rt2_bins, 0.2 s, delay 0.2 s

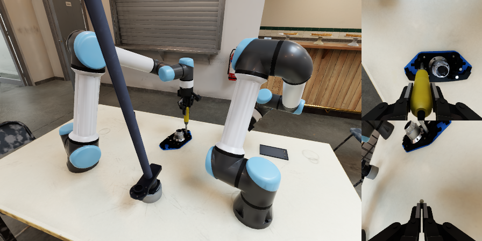R 488 -286 77, -47 62 -63, 80 -1 -60, 2. L 477 -6 190, 1 -2 -100, -94 34 -2, 29. Camera -506 -309 682, 83 28 -48, 33 -94 1

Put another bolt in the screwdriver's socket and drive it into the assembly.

0 127 146 126 161 114 144 251 127 108 155 128 128 128 196
